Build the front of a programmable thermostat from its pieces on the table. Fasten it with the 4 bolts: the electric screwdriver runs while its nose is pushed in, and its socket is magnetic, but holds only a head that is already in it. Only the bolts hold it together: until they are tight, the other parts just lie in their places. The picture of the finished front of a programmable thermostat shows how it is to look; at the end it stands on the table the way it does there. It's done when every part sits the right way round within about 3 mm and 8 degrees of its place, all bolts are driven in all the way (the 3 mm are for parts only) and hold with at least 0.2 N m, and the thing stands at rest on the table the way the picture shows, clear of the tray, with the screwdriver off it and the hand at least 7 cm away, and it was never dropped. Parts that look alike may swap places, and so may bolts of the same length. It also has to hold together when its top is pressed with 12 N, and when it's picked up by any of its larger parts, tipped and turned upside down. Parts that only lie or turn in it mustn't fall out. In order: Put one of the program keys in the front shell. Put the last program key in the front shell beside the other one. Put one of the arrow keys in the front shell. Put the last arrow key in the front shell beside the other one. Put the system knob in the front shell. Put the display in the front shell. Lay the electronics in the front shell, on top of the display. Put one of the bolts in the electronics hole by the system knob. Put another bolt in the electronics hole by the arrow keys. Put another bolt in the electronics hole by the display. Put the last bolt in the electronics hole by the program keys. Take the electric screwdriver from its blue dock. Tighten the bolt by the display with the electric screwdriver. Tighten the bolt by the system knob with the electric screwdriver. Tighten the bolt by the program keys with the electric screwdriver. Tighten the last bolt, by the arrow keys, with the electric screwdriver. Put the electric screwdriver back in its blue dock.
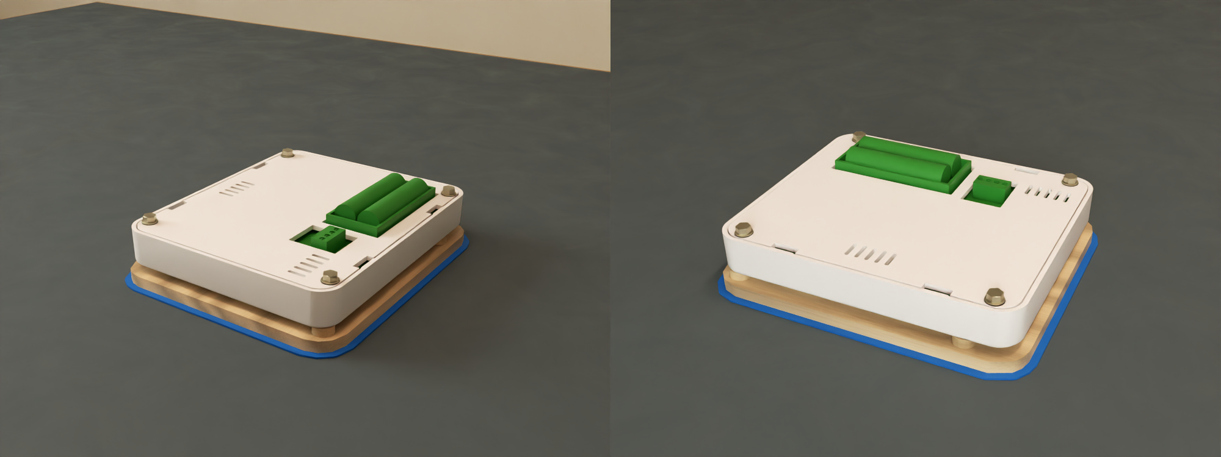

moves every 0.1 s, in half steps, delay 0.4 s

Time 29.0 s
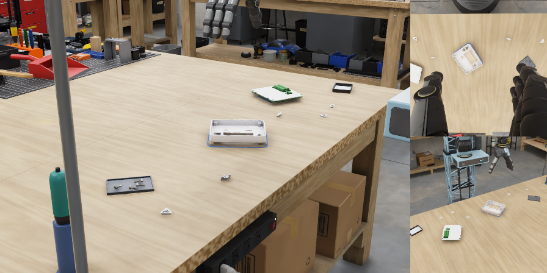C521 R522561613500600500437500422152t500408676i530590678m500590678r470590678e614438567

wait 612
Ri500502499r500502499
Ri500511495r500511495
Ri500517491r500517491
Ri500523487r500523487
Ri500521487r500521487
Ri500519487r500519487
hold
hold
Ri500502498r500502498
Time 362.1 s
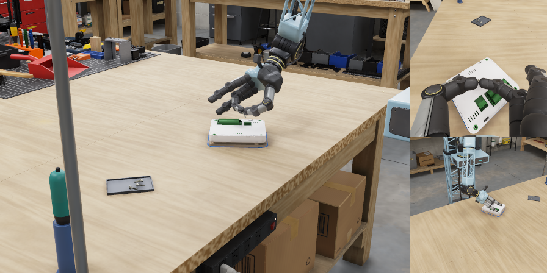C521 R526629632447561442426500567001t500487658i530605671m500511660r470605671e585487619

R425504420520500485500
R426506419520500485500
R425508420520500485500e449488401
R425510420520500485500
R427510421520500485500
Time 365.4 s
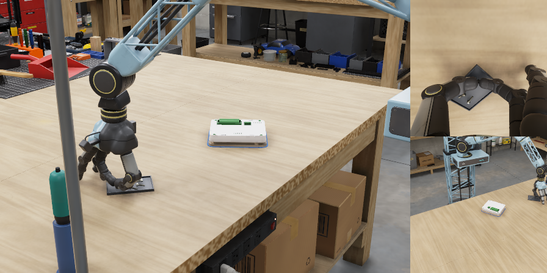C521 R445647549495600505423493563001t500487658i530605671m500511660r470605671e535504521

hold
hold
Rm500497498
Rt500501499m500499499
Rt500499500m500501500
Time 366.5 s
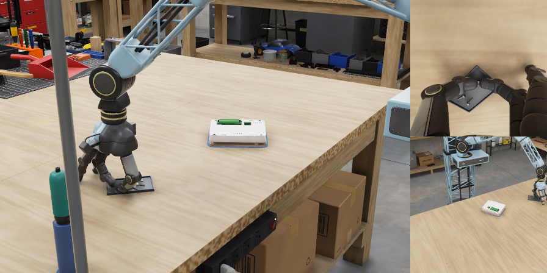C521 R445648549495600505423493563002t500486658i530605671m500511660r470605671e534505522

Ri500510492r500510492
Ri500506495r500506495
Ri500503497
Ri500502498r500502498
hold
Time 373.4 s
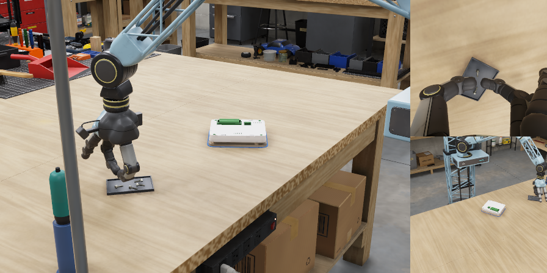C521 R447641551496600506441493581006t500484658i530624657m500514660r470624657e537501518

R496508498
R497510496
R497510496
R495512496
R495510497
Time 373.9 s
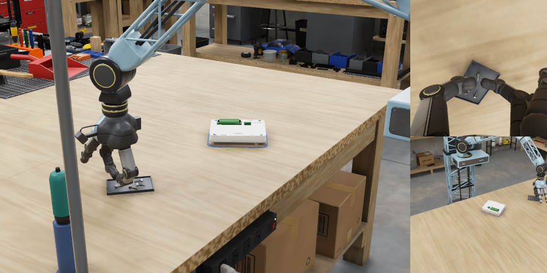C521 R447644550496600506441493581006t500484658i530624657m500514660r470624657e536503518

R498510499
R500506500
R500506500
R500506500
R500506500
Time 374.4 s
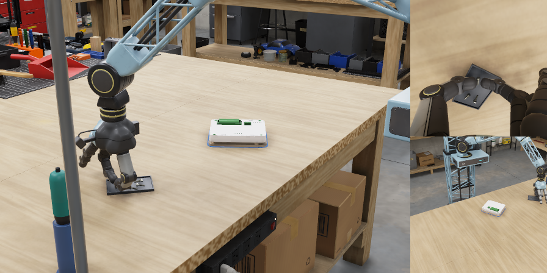C521 R445647550496600506441493581006t500484658i530624657m500514660r470624657e534506518

R500500500
hold
hold
Rt500499501
hold
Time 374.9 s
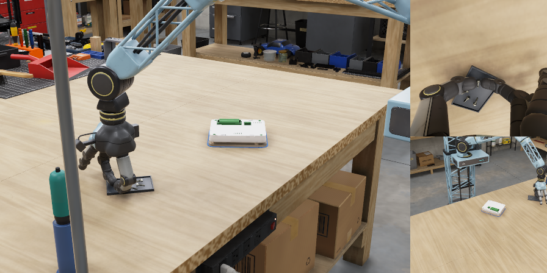C521 R445648550496600506441493581006t500484658i530624657m500514660r470624657e534507518

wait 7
Rt500498501
hold
Rt500499501m500499500
R502500501t500503500m500496500
Rt500505500m500495500
Rm500495500
Rt500499500m500499500
R500500500t500501498i500498502m500496497r500498502
Ri500494505r500495505
Rt500503498i500493506m500496497r500493506
Ri500492506m500496498r500492506
Ri500492506r500492506
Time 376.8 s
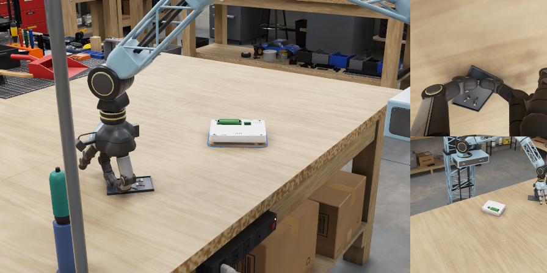C521 R445648550496600506441493581002t500486658i530624657m500511661r470624657e534506518

Ri500492506r500492506
Ri500492505r500492505
Ri500493505r500493504
Ri500495503r500495503
Rr500497502
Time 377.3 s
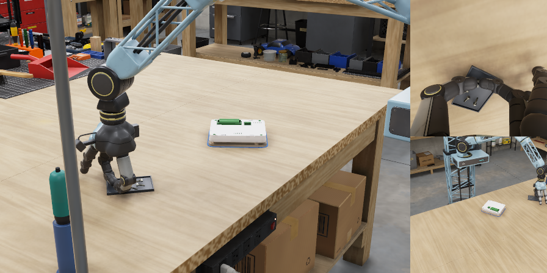C521 R445648550496600506441493581001t500486658i530614665m500511660r470615665e534507518

hold
hold
hold
hold
hold
hold
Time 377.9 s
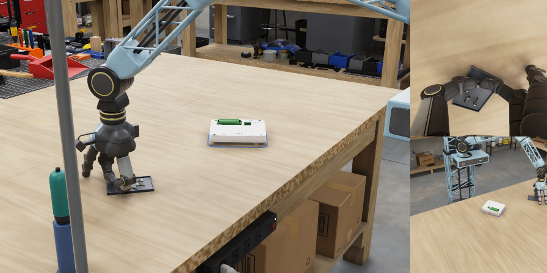C521 R445648550496600506441493581001t500486658i530605671m500511660r470605671e534507518

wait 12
Rm500496499
hold
hold
Rm500496498
hold
hold
hold
hold
hold
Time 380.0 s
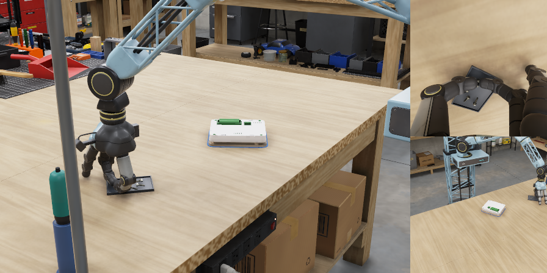C521 R445648550496600506441493581001t500486658i530605671m500511661r470605671e534507518

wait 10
R502496501
R503490504
R512480512
R522472524
R539466540
R550464552
R562468565
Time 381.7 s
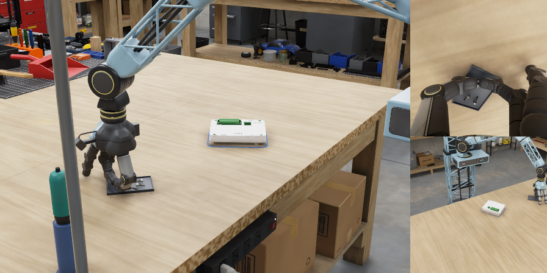C521 R446647550496600506441493581001t500486658i530605671m500511660r470605671e534506518

R570472573
R573478579
R573480581
R573484579
R575486580e525462545
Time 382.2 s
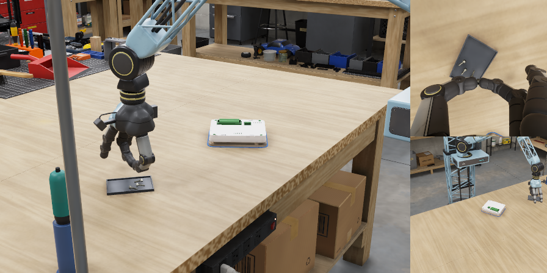C521 R458639562496600506441493580001t500486658i530605671m500511660r470605671e539494524

R576488578500498500500
R573488579
R573490579
R573490581496500503500
R574492577492500507500e536470570
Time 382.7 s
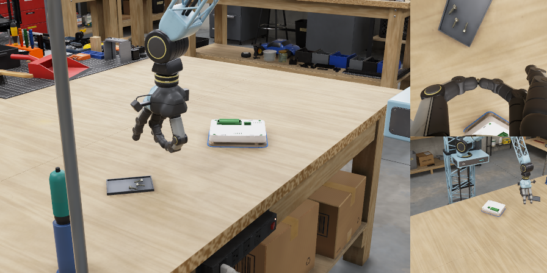C521 R477635582496600506441493580001t500486658i530605671m500511660r470605671e546482536

R575490580488500512500e537472571
R573492574486498516500e540474579
R568494572483498518500e548476595
R565498568479500521500e550484601
R559498563478500523500e549494598
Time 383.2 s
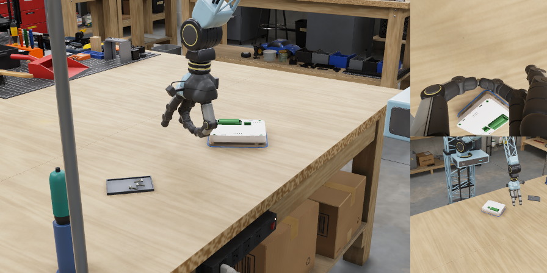C521 R495632601492600502440493580001t500486658i530606671m500511660r470605671e555473552

R554498559480498524500e543500591
R558500560476498527500e540512594
R567500569469498532500e533528599
R572504576464498538500e521552605
R570504577463498542500e511572609
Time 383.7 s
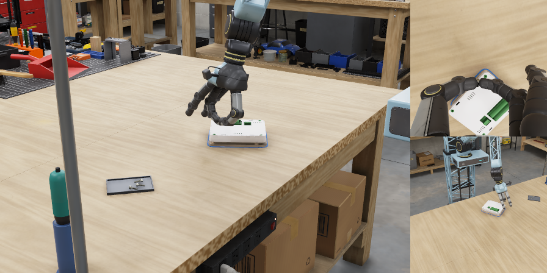C521 R511631618475596487440495580001t500486658i530606671m500511660r470605671e566468574

R565508573463500542500e504590613
R562512567463500540500e512598616
R558516560466498539500
R548518549470498535500
R539518538476500528500e543580591
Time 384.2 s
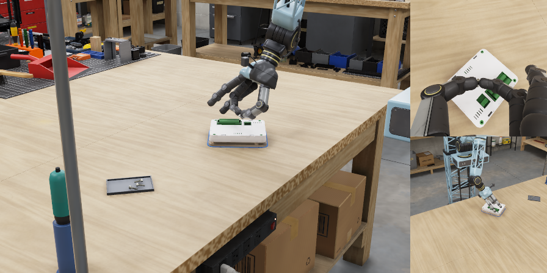C521 R528631634449578463439498580001t500486658i530606671m500510660r470605671e573477598

R523516522483500516500
R511514510
R501506503496500503500
R500502500
hold
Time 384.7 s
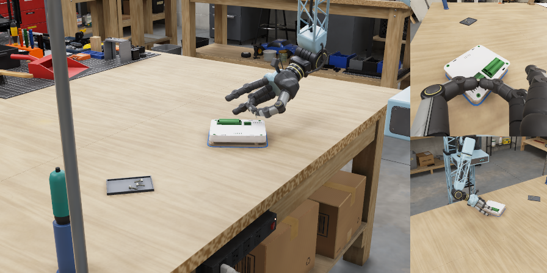C521 R540634647431550447439500579001t500486658i530606671m500510660r470605671e581498624

hold
hold
hold
hold
hold
hold
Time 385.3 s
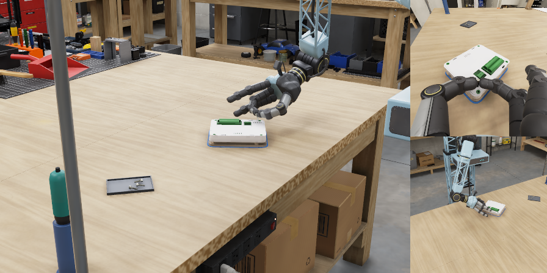C521 R540636647430547446439501579001t500486658i530606671m500510660r470605671e583502628

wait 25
R502500501
R505502504
R506504507
R507504508
R506502505
R505502504
hold
hold
hold
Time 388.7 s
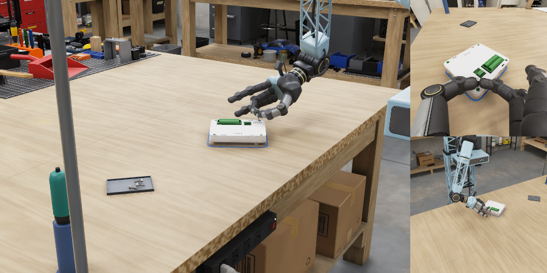C521 R541636648430547446439501579001t500486658i530606671m500510660r470605671e583503629

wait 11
R502500501
hold
hold
hold
hold
hold
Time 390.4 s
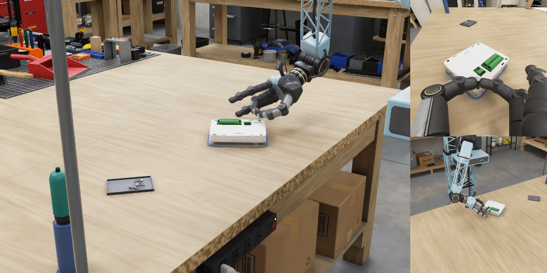C521 R542637649430547446439501579001t500486658i530606671m500510660r470605671e584504629

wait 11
R500504500
R500508500
hold
hold
hold
hold
hold
hold
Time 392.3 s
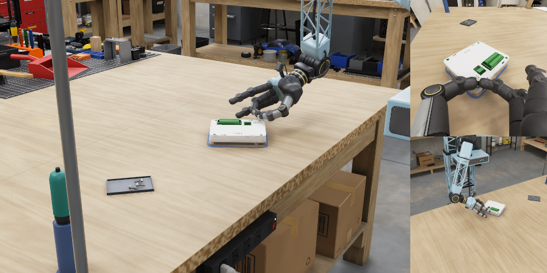C521 R542638649430547446439501579001t500486658i530606671m500510660r470605671e584504630

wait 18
R502500501
R501500503
R503500504
R503502504
R505504503
R504506502
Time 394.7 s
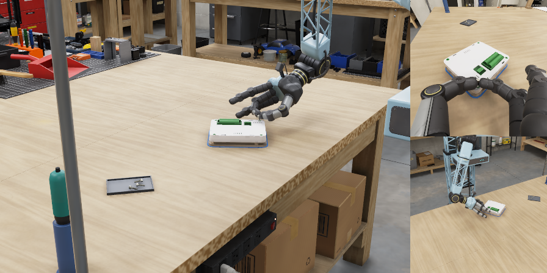C521 R542638649430547446439501579001t500486658i530606671m500510660r470605671e584504630

R502504501
R500504500
hold
hold
hold
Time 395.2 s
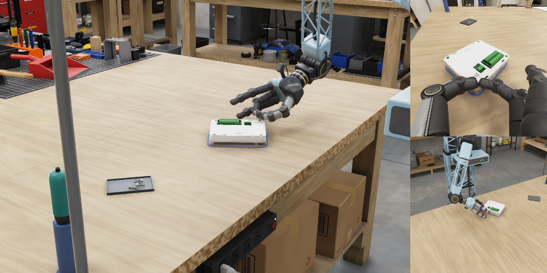C521 R543639650430547446439501579001t500486658i530606671m500510660r470605671e584505630

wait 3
Rt500502499m500497498
Rt500501500m500499500
Rt500499500m500501500
hold
Rt500498500m500502500
Rt500497500i500505497m500504500r500505497
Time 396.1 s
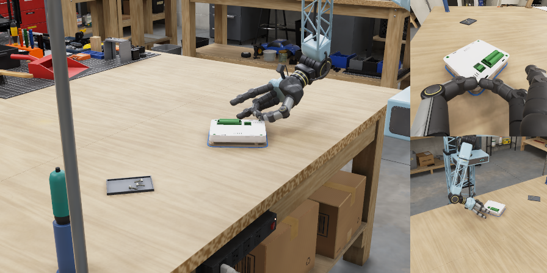C521 R543639650430547446439501579001t500486658i530606671m500510660r470605671e584506631

Ri500511492r500512492
Ri500514490r500515490
Ri500513491r500513490
Ri500508494r500508493
Ri500505496r500504496
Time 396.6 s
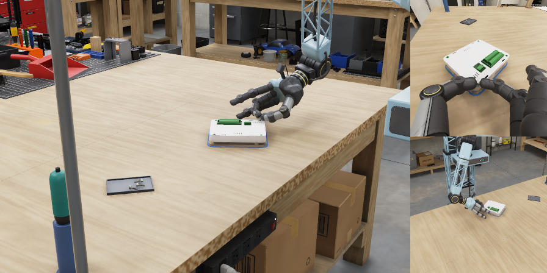C521 R543639650430547446439501579006t500484658i530608670m500513660r470607670e584506631

Rr500503497
Ri500502498r500503497
R502498501
R502496501i500501499r500503497
R503488504r500504497
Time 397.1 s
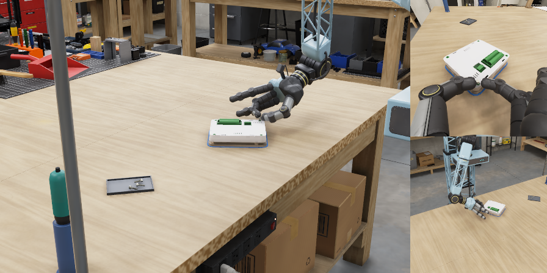C521 R543639650430547446439501579008t500483658i530623659m500515660r470619662e584506631

R506480505
R506478505
R507484503r500505496
R504492502r500505496
Rr500504496
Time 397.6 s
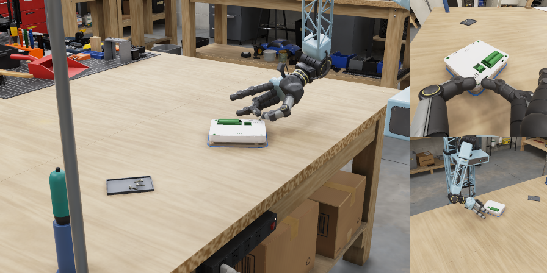C521 R543637650430547446439501579008t500483658i530625657m500515660r470617664e585505631

hold
Rr500503497
Rr500503497
hold
Rr500505496
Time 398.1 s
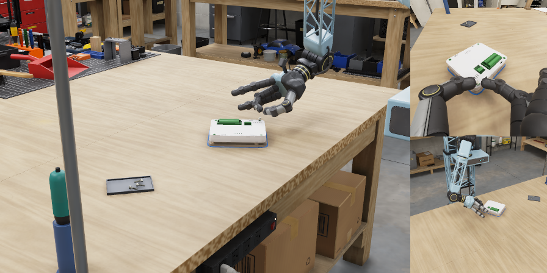C521 R544635651430547446439501579008t500483658i530625657m500515660r470623659e586502630

hold
Rr500504497
hold
hold
Rr500499501
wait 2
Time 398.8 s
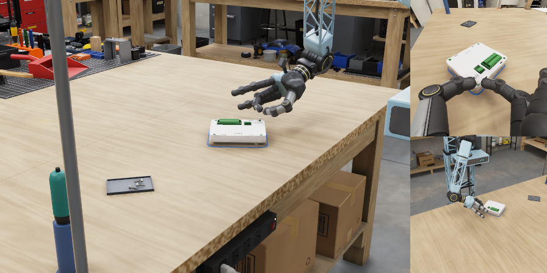C521 R544635651430547446439501579008t500483658i530625657m500515660r470626656e586502630

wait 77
R498498499500498500500m500499499
R492494494501494498500t500501500m500499500
R484490486504486497500
R470486470508474493500e460486463
R455484455512460488500
R438484440518444486500
R429488431522436486500e417488414
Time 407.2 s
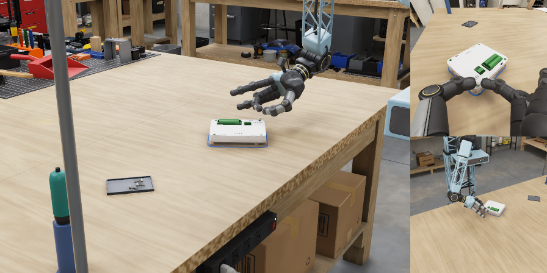C521 R543634650432548444437501578007t500483658i530625657m500514660r470625657e585502630

R423492424526432488500
R421496419527432490500
R419498418527432495500e422492397
R421500419528434498500
R420502416529436500500
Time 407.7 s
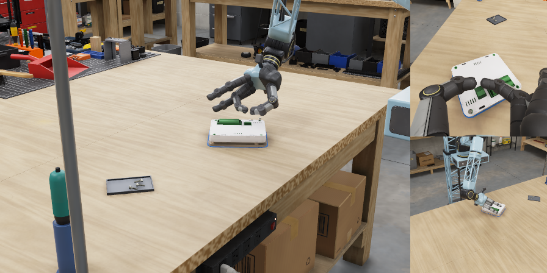C521 R533631639460560431414500550007t500484658i530625657m500514660r470625657e571499616

R423502415527436504500e445494392
R424504418525438507500
R424506418524438509500e457496394
R426506419524438511500
R426506417522438515500
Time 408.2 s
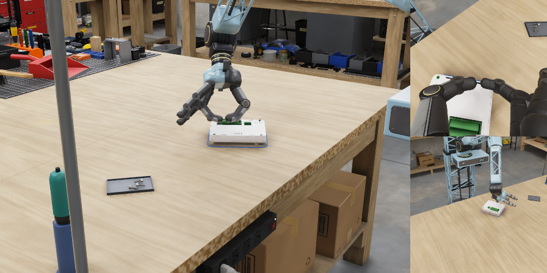C521 R512631617506579438401498489006t500484658i530625657m500514660r470625657e552497591

R427508415521438517500e480492402
R430508418517438519500
R428510418517438521500e488492413
R429510420513440524500
R431512417510438525500
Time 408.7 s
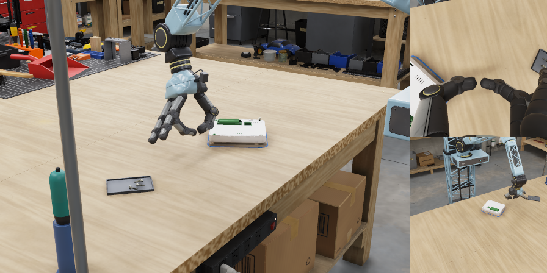C521 R495633599524589461419497442006t500484658i530625657m500514660r470625657e542495566

R432512419508438526500e499490440
R434514420505438527500
R435516423503440526500
R443518433501446525500
R450516446500456520500
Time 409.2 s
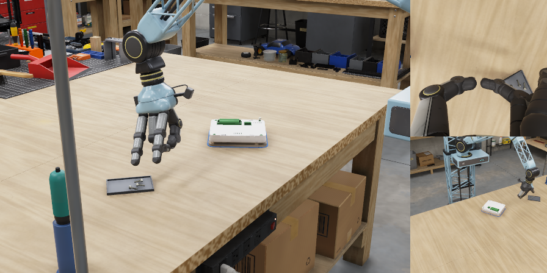C521 R476636579521597486462495408006t500484658i530625657m500514660r470625657e539494546

R465512461498472514500
R478510476498484510500
R490506489497492505500
hold
hold
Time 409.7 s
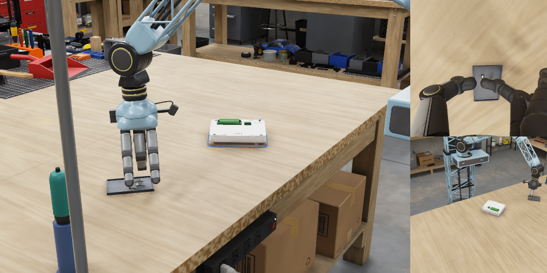C521 R459640560505600495515494401006t500484658i530625657m500514660r470625657e539494538

hold
hold
hold
hold
hold
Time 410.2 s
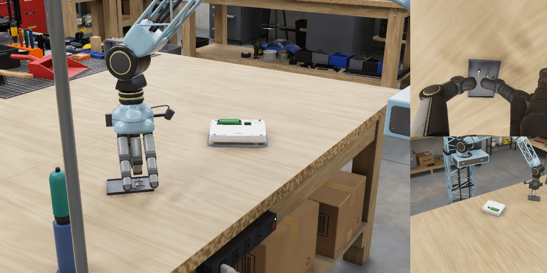C521 R457641558502600494520494402006t500484658i530625657m500514660r470625657e539494539

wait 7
R502504501
R504508500500498500500
R506510501500496500500
R504510500500496500500e498506495
R504510500
R505512498500496500500
R506510501
R506510501500496500500
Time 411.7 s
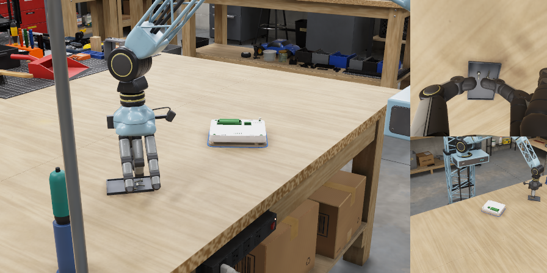C521 R458643558502600494522494403006t500484658i530625657m500514660r470625657e538495540

R506510501
R506510501500496500500
R504508500
R503508499
R500506500
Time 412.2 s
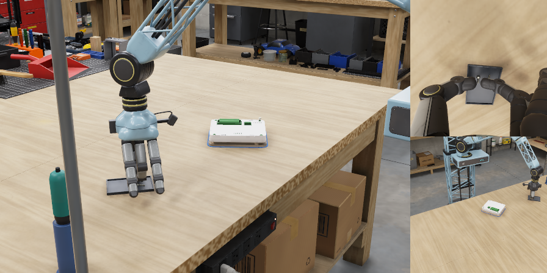C521 R459645558502600494524494403006t500484658i530625657m500514660r470625657e538496539

R500506500
R500506500
hold
R500500500
hold
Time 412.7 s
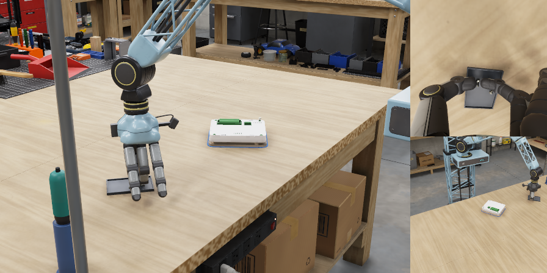C521 R459648558502600494526494404006t500484658i530625657m500514660r470625657e537497540

hold
hold
hold
hold
hold
Rt500499501
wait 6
Rt500501501m500498500
Rt500505500m500495499
Rm500495500
Rt500505500m500495500
Rt500500499m500498499
Rt500501498i500495504m500495496r500497503
Ri500493506r500494505
Rt500503498i500493506m500495497r500492506
